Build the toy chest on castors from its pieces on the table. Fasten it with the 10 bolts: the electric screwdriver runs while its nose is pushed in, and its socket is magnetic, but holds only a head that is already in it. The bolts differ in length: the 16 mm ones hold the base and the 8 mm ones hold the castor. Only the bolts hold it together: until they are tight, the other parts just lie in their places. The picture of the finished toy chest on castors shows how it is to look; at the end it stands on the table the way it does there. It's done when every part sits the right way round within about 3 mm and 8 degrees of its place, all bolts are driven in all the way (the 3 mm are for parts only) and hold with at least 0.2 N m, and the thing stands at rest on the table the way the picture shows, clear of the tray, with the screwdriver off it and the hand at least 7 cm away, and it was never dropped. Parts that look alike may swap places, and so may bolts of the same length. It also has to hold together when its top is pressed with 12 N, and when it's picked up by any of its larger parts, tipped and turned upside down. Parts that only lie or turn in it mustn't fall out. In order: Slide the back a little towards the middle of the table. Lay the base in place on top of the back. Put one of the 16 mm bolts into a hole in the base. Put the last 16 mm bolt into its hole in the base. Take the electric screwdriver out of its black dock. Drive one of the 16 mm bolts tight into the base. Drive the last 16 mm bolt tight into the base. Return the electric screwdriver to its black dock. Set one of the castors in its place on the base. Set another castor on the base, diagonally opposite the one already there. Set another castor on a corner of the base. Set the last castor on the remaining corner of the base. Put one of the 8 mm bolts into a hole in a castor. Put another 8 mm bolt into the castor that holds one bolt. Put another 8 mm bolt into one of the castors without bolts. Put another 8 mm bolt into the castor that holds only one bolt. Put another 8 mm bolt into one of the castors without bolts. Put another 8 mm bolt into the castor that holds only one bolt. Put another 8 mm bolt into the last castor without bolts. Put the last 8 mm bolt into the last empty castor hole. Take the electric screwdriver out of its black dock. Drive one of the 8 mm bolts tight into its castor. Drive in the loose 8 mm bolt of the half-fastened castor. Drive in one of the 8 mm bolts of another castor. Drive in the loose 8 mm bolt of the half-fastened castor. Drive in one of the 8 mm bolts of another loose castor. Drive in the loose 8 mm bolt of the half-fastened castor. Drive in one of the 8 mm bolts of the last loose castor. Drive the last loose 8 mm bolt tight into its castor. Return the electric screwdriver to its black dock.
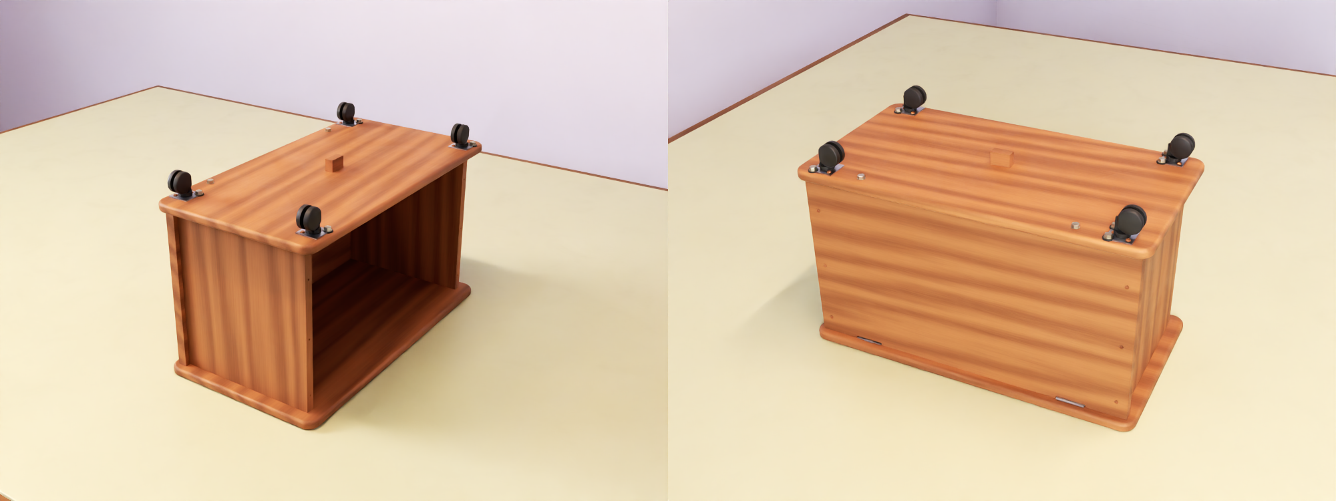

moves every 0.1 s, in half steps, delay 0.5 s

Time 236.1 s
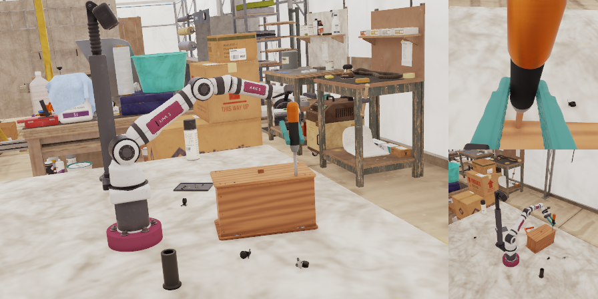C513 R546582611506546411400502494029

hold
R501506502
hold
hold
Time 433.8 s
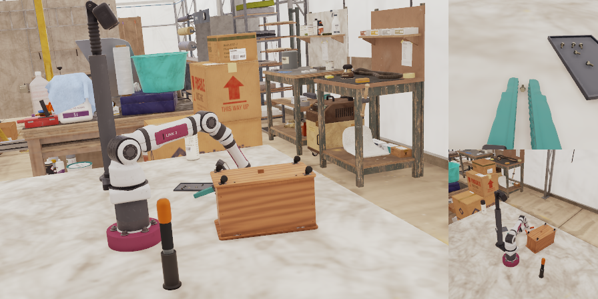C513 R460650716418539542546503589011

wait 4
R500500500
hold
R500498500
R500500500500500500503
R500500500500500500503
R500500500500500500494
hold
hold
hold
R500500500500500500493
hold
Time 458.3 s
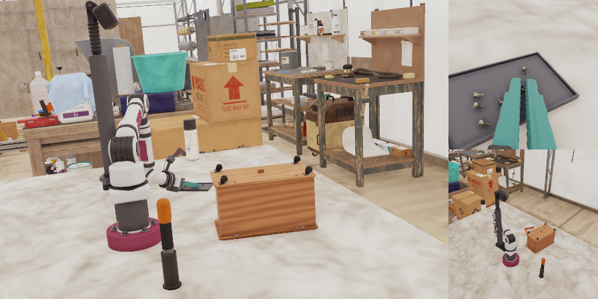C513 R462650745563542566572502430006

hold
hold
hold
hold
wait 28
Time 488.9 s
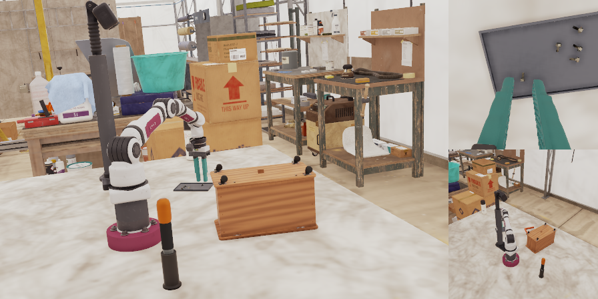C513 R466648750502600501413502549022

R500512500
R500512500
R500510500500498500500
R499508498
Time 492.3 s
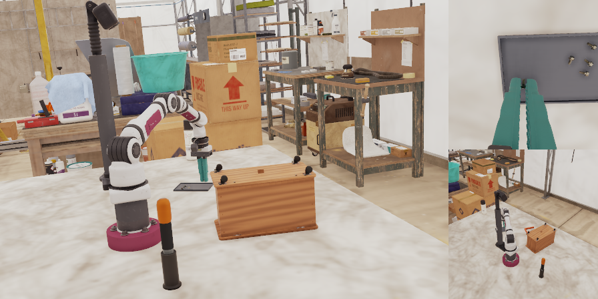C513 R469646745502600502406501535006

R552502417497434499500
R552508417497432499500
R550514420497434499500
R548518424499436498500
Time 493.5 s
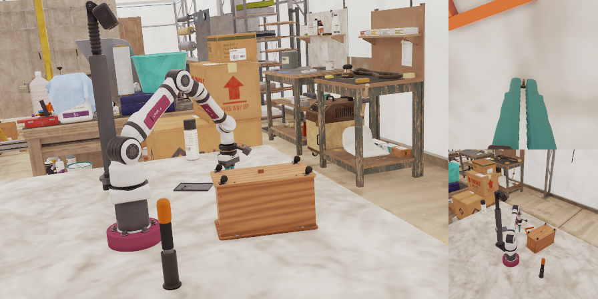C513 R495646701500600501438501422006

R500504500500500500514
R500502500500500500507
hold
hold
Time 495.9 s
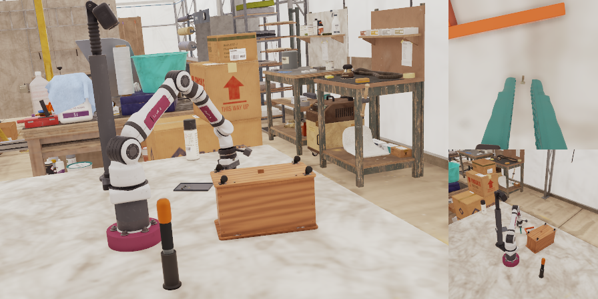C513 R499648697511599494448501415021

R501502502465500441504
R498510501469500446500
R496518501473500453497
R496522501477500462500
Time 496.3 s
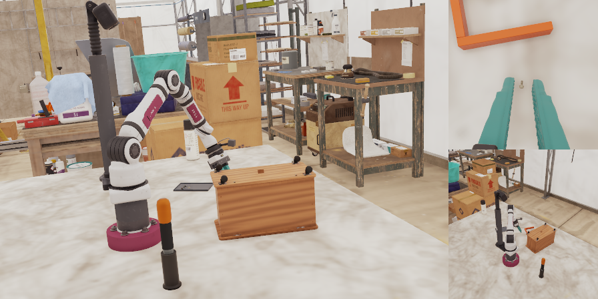C513 R499644697538590478448501415021

R497522502483498471500
R498518501489498483500
R500514500494500492500
hold
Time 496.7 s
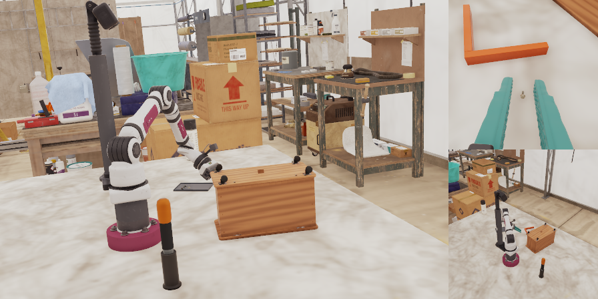C513 R500644697571557459449502414025

hold
hold
hold
hold
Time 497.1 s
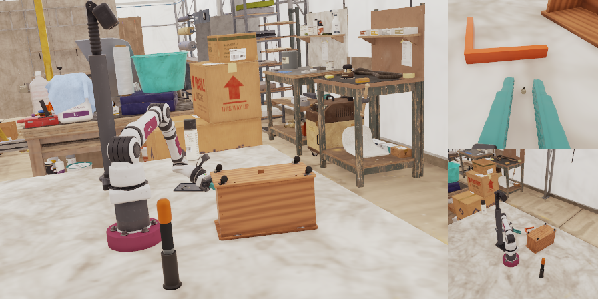C513 R499647697580540455450502414022

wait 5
R500502500500500500497
R502502499500500500507
R503502498500500500490
R502502496500502500496
R504504495500502500493
R504504495500502500500
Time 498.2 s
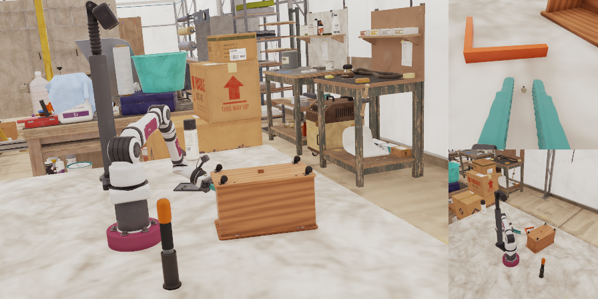C513 R500648697580538454450502414022

R504506495
R502506496
hold
R500502500
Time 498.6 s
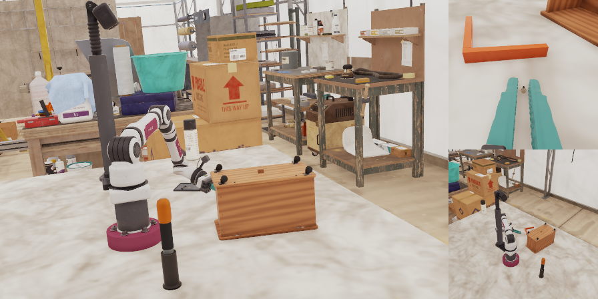C513 R500649697580538454449502414012

R500502500
hold
hold
hold
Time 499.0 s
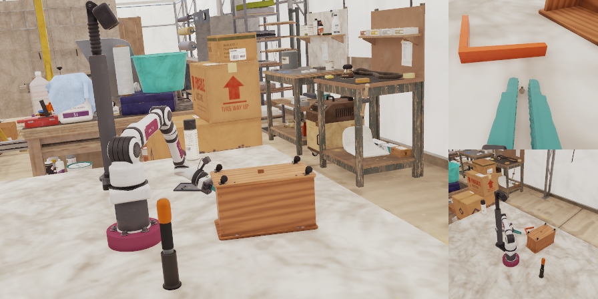C513 R501650696580538453448502414012

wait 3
R500500500500500500497
R500500500500500500506
R500500500500500500490
R500500500500500500493
hold
hold
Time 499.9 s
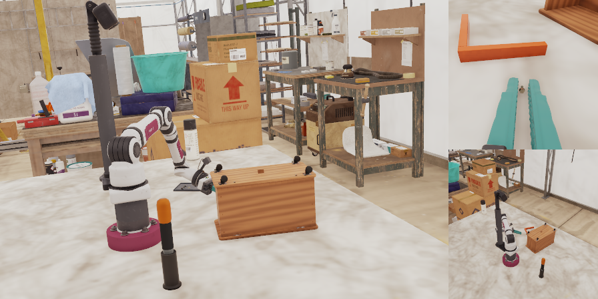C513 R501650696580538453448502414012

hold
hold
hold
hold
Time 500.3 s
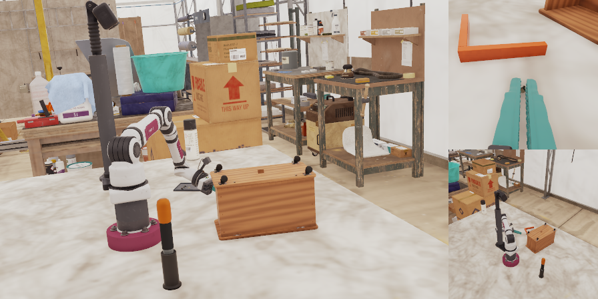C513 R501650696580538453448502414006

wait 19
R500496500
R500492500
R502480499501502502500
R502466499503506501500
R501448497506512501500
R499432496508518502500
R502416489513526505500
R503404483516534506500
R509398477519540507500
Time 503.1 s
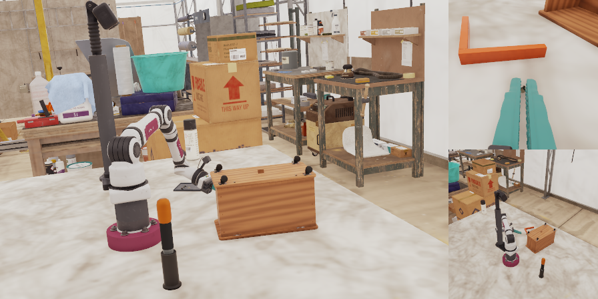C513 R501648696579539453448502414006

R515398473522542507500
R524402467527546508500
R533408463529548507500
R540416456531550506500
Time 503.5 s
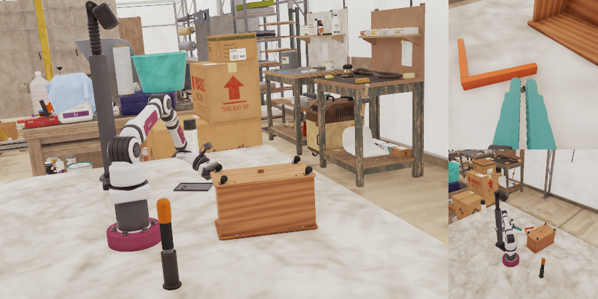C513 R501635695572544447438507421006

R546426450535550505500
R555438442538550503500
R559450436540550502500
R565462432542550501500
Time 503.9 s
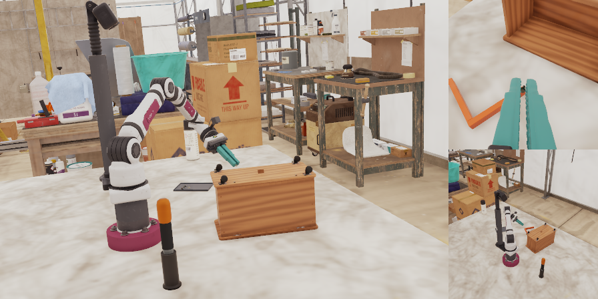C513 R503614689552558437418514444006

R570474429542548498500
R575486428544546494500
R576494430545544491500
R578502433544542487500
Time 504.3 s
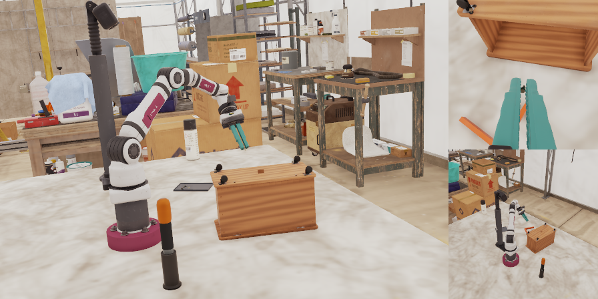C513 R512599679527576441404519481006

R577510436543540485500
R567522445538536484500
R556530458533530485500
R540530470524520489500
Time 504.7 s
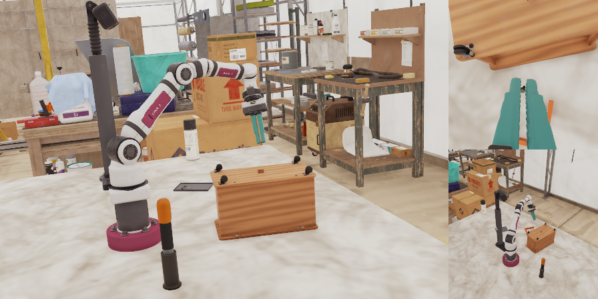C513 R526594665509592461404518522006

R527528479516514492500
R515524490508508494500
R506518498
R501510502
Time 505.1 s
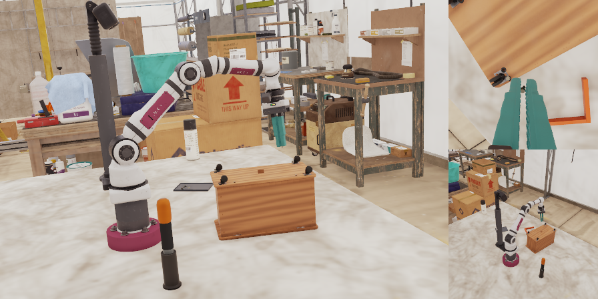C513 R541596652509599488416514553006

hold
hold
hold
hold
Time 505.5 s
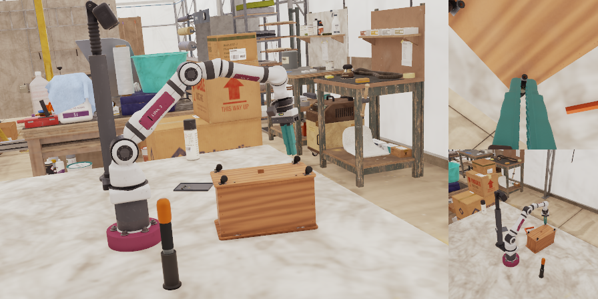C513 R548601648514599500424511564006

hold
hold
hold
hold
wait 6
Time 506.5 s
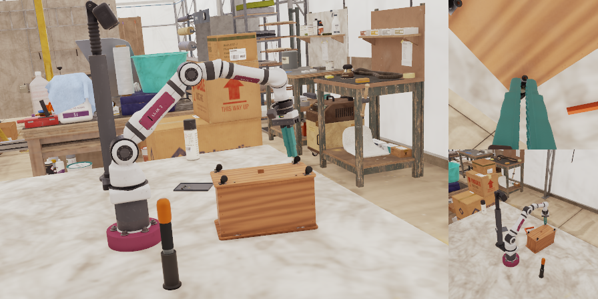C513 R548603648515599500424512564006

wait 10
R500502500
R502504499
R502508499499500498500
R500510500
R500512500501500497500
R500512500
R499512498
R499512498499500498500
R499510498
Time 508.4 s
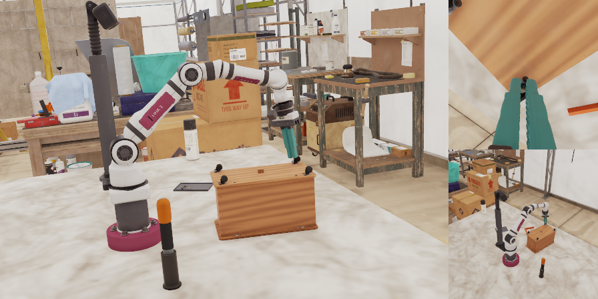C513 R548604648515599499424512564006

R500506500
R500506500
R500506500
hold
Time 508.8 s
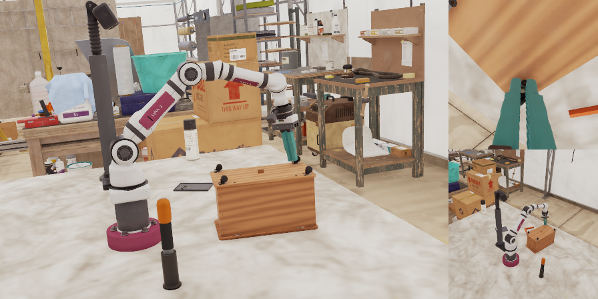C513 R548606648516599500424513564006

R500502500
hold
hold
hold
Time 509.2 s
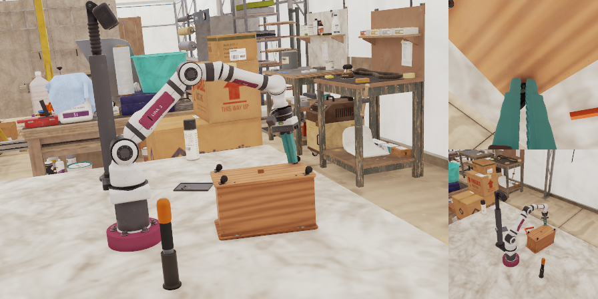C513 R548608648517599499424514564006

hold
hold
hold
hold
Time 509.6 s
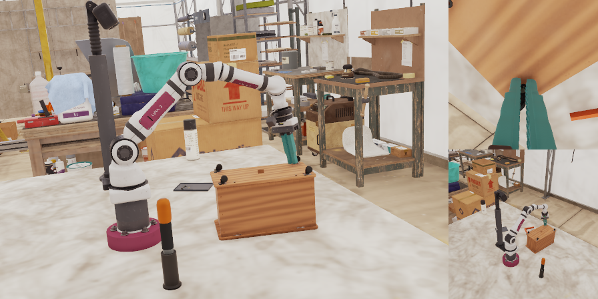C513 R548608648517599499424514564006

R500502500
hold
R500504500
hold
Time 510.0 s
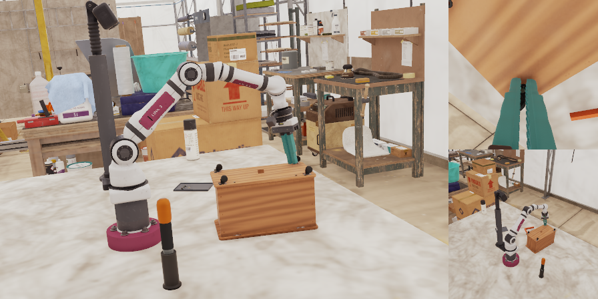C513 R548608648517599499424514564006

hold
hold
hold
hold
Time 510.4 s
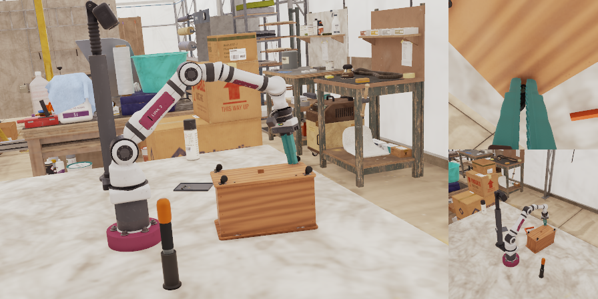C513 R548609648517599499424514564006

hold
hold
R500502500500500500515
R500502500500500500509
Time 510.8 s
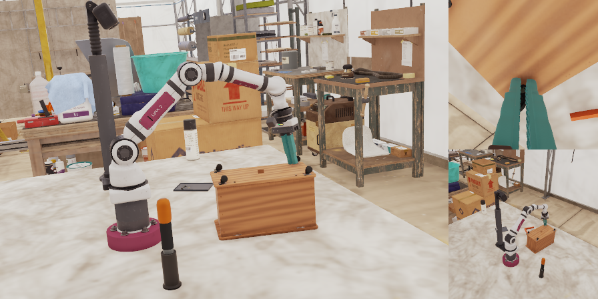C513 R548609648517599499424514564006

hold
hold
hold
hold
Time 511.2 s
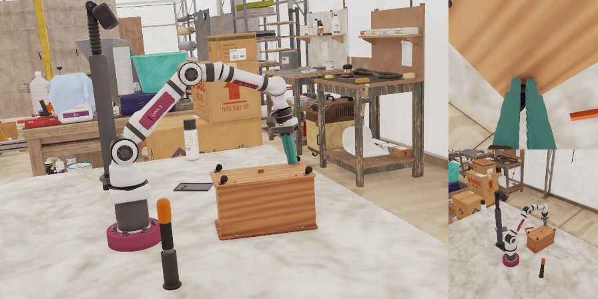C513 R548609648517599499424514564006

hold
hold
hold
hold
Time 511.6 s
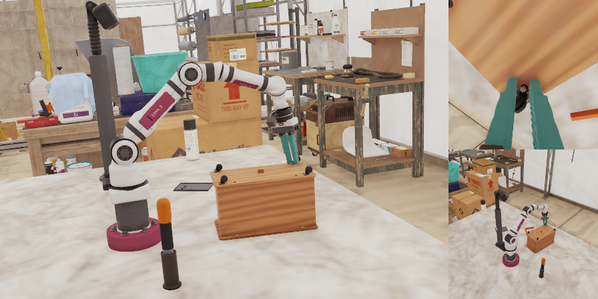C513 R548609648517598499424514564014

hold
hold
hold
hold
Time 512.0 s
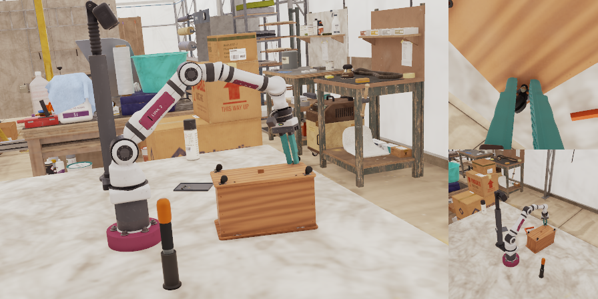C513 R548608648517598499424514564014

hold
hold
hold
hold
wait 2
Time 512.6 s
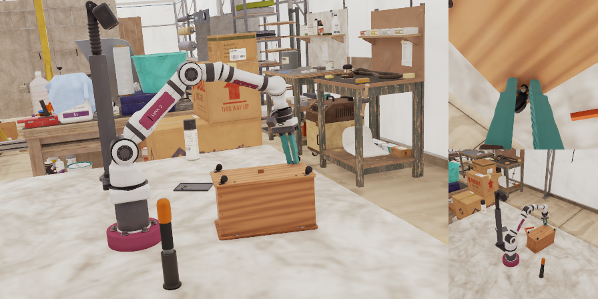C513 R548608648517598499424514564014

hold
hold
hold
hold
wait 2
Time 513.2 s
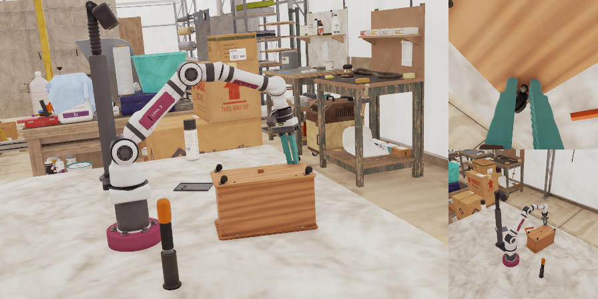C513 R548608648517598499424514564014

hold
hold
hold
hold
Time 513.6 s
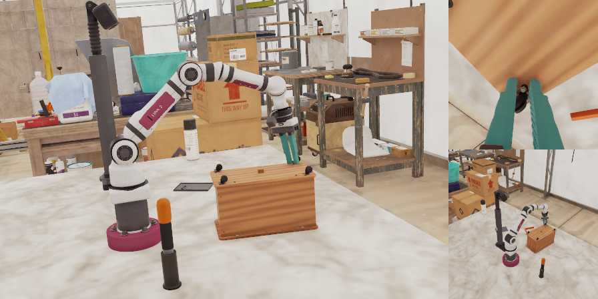C513 R548608648517598499424514564014

hold
hold
hold
hold
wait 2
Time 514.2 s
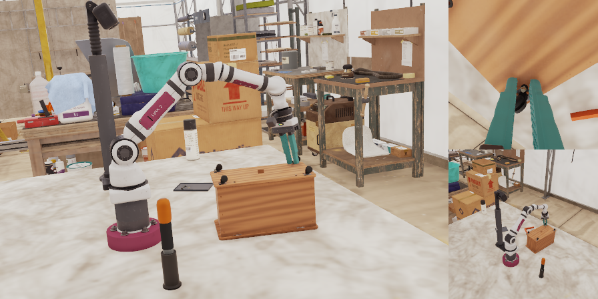C513 R548608648517598499424514564014

hold
hold
hold
hold
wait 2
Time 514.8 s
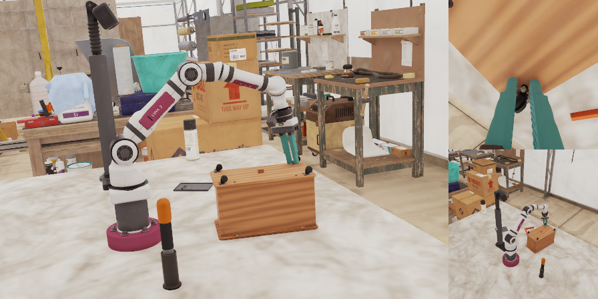C513 R548608648517598499424514564014

hold
hold
hold
hold
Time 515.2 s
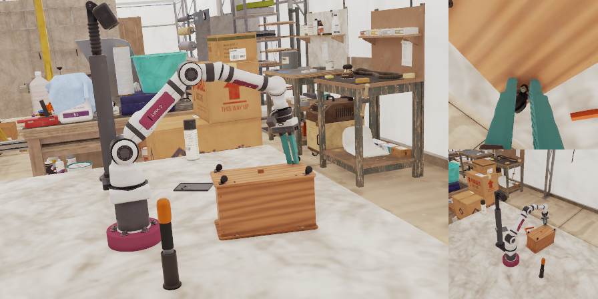C513 R548608648517598499424514564014

hold
hold
hold
R498500501
R498494501
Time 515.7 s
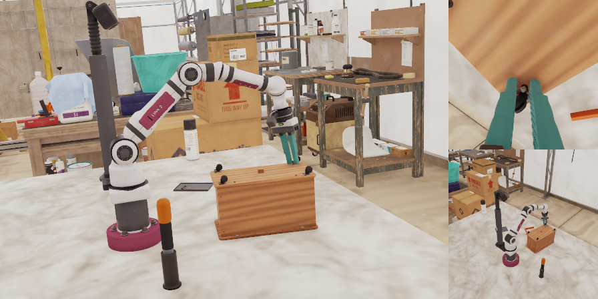C513 R548608648517598499424514564014

R497486499
R499476498
R498466497
R489464502498494501500
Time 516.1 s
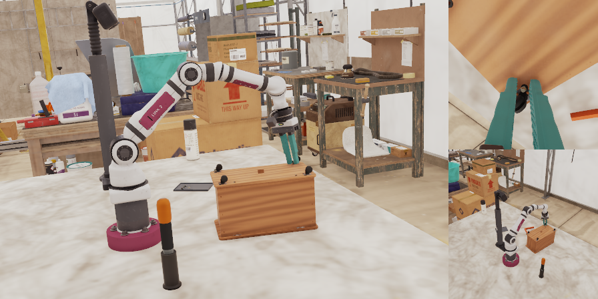C513 R548608648517598499424514564014

R479466512498486501500
R467474527496474501504
R456480542496464501500
R445488554494454502500
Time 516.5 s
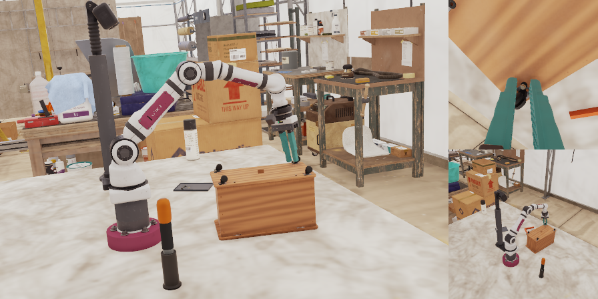C513 R548606647517599499424514564015

R434496566493446500500
R429502574491440501500
R428502575491436501500
R426504576491436501500
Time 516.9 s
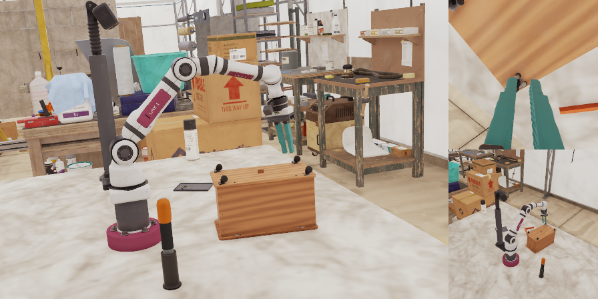C513 R544599650517599499419515556017

R423508579493436500500
R424512577493436500500
R426514576493436500500
R429518577491436501505
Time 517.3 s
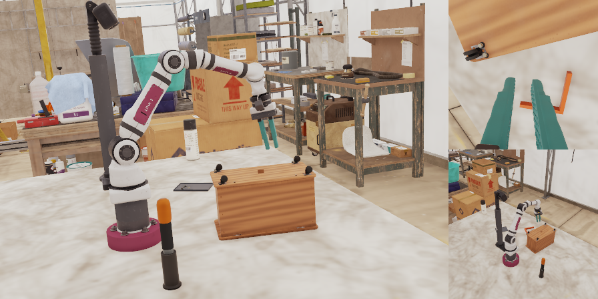C513 R531598663517598500404517522019

R429518577494436502500
R428522575494436502500
R428526575493436500500
R429532577494436499503
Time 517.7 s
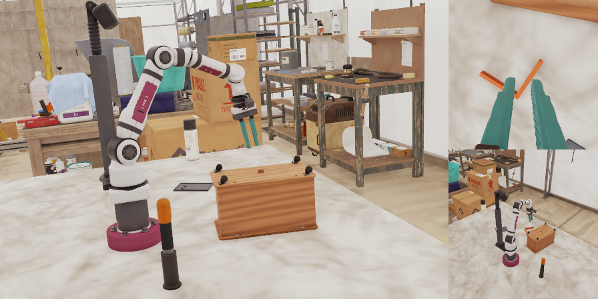C513 R516599678518598502404518476019

R429536577494438499500
R429540574494438499500
R427544571494438499500
R429550570496440501500
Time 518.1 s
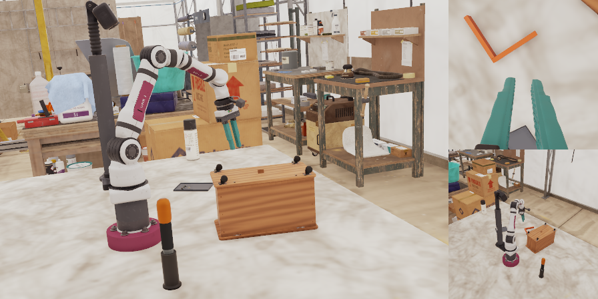C513 R501603693517599503425515436019

R432556570496442501500
R434562571496444498500
R436566570496444498500
R438568566497446499500
